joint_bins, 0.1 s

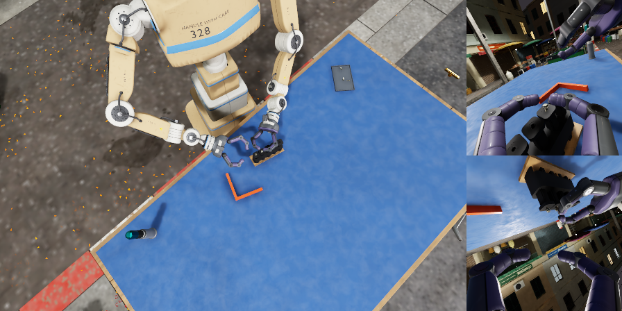R joints 59 41 -101 90 16 -5 3, 527 -109 159, 65 69 -31, -56 71 42, 40, tips 0 -29 130, 0 28 131. L joints 36 5 -79 46 25 21 120, 528 -37 107, 67 -74 -2, -71 -64 -31, 13, tips 0 15 130, 0 -14 130. Torso joints 540. Base. Camera 773 -247 1136, -27 9 -96, 47 88 -5

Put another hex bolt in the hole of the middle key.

128 128 128 128 128 128 128 80 128 128 128 128 128 128 129 137 123 146 129 117 123 26 128 128 128 128 128 128 128 128 128 128
